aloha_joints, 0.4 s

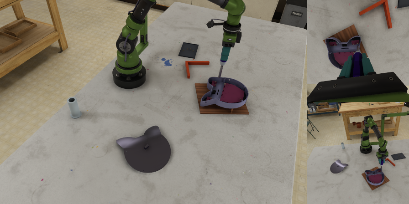R joints -17 22 0 89 -23 82 -18, 422 134 192, 1 1 -100, -21 98 0, 28. Camera 542 -841 811, -31 64 -70, 90 44 1
[-0.303, 0.384, 0.004, 1.547, -0.407, 1.425, -0.318, 0.29]

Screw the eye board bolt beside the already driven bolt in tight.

[-0.300, 0.374, 0.005, 1.566, -0.396, 1.400, -0.312, 0.00]
